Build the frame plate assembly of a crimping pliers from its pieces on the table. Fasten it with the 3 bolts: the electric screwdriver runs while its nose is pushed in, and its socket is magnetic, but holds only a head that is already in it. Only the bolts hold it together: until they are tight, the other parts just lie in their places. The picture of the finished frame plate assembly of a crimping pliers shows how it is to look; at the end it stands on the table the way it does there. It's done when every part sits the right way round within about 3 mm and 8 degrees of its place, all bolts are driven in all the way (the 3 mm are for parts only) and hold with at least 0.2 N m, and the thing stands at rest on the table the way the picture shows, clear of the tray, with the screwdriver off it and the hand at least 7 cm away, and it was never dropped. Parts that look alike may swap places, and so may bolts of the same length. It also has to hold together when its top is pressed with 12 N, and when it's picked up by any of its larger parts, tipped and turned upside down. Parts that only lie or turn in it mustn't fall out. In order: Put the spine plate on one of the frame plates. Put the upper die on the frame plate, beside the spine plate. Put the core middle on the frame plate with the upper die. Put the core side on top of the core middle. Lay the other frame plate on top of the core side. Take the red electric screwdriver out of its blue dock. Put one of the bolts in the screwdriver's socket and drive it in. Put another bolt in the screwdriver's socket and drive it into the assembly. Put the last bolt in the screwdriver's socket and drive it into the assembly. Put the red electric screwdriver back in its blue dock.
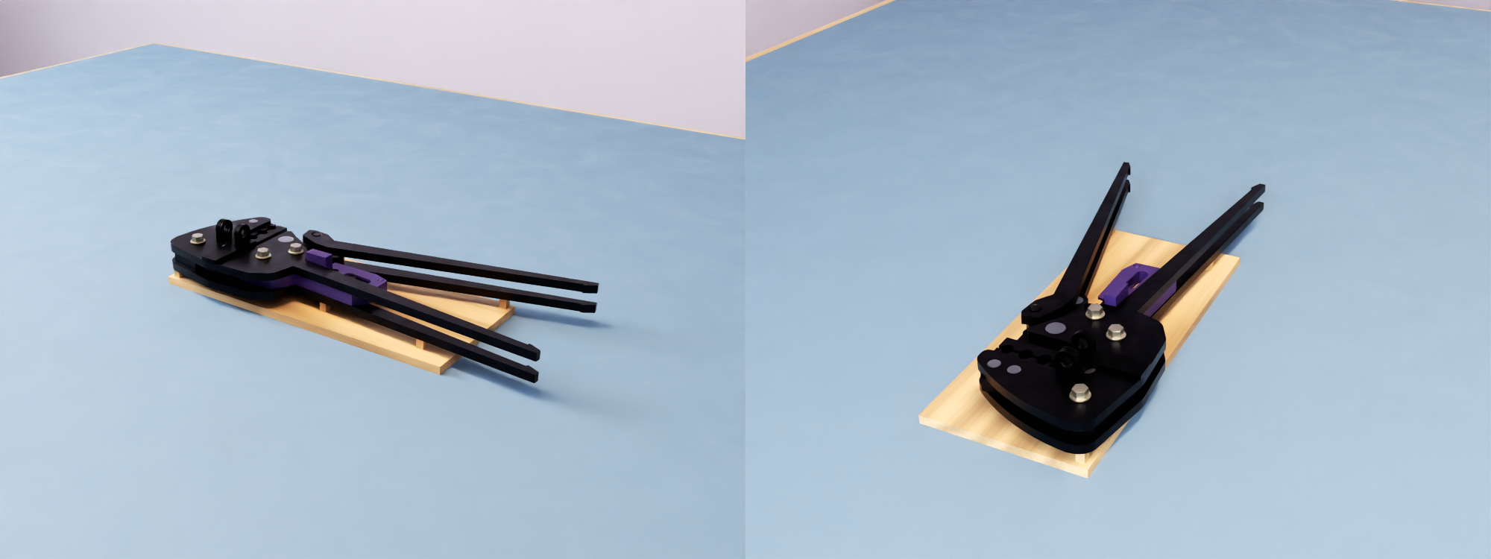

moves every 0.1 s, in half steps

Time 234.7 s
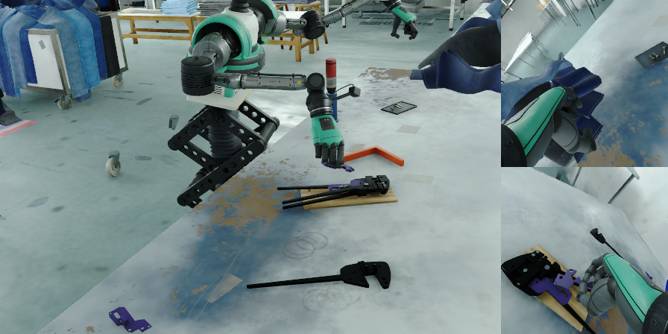C526 R539654567500600502512502401000t521539607i519555607m507545563r490543556l478542550e453597613 L648631807499600502428498569027t516482607i516424607m506456574r490460566l479461560e556613830

R473530453500524502500
R485534470498514502500
R495534487498506500500
R500524500
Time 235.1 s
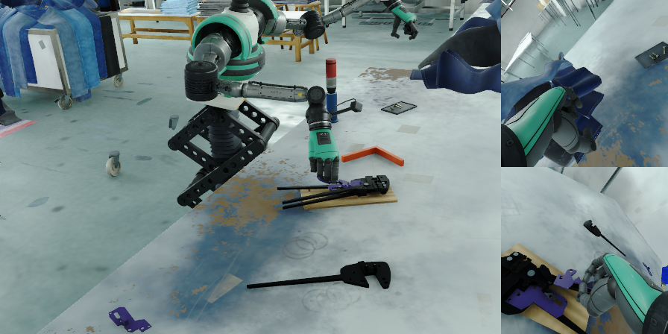C526 R537662561500600502503502400000t521539607i519555607m507545563r490543556l478542550e455601613 L648631807499600502428498569027t516482607i516424607m506456574r490460566l479461560e556613830

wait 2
R500498500
hold
Rt499517488
hold
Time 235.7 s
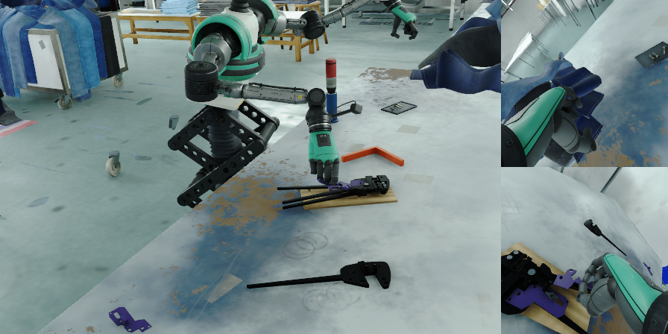C526 R537662562500600501503501400000t521539607i519555607m507545563r490543556l478542550e455602613 L648631807499600502428498569027t516482607i516424607m506456574r490460566l479461560e556613830

hold
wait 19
Rt499517487
hold
Rt498517487
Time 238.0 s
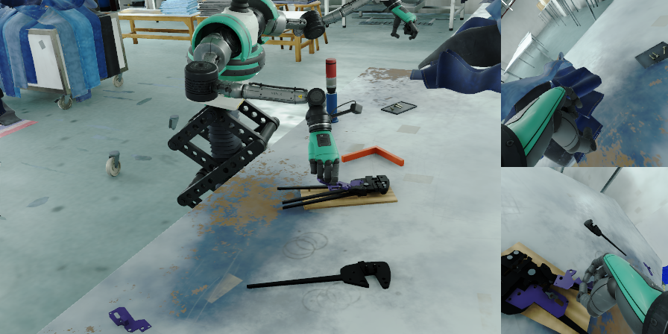C526 R537662562500600501503501400000t520539607i519556607m507545563r490543556l478542550e455602613 L648631807499600502428498569027t516482607i516424607m506456574r490460566l479461560e556613830

hold
hold
hold
hold
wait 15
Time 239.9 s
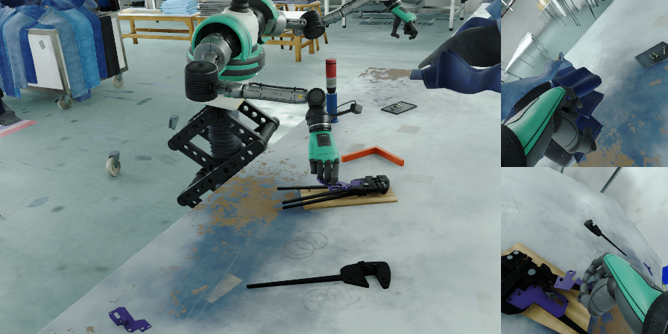C526 R537662562500600501503501400000t518539607i519556607m507545563r490543556l478542550e455601613 L648631807499600502428498569027t516482607i516424607m506456574r490460566l479461560e556613830

Ri502486491
hold
hold
hold
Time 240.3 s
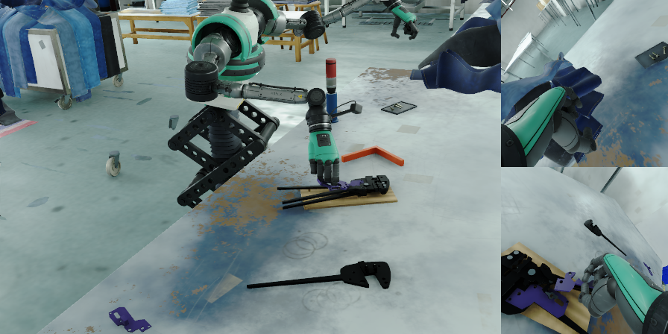C526 R537662562500600501503501400000t517540606i520556608m507545563r490543556l478542550e455601613 L648631807499600502428498569027t516482607i516424607m506456574r490460566l479461560e556613830

Rt502516488
hold
Ri502485490
hold
